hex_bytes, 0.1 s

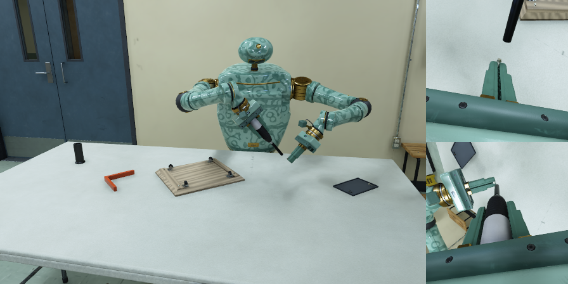R 186 355 1229, 63 77 11, -76 64 -14, 31. L 308 478 1247, -67 73 -13, -17 1 98, 2. Base. Camera 578, -1 30 95, 100 2 0

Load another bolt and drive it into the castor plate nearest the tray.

800800800800800800FE18048018017E97FD807FFB800800800
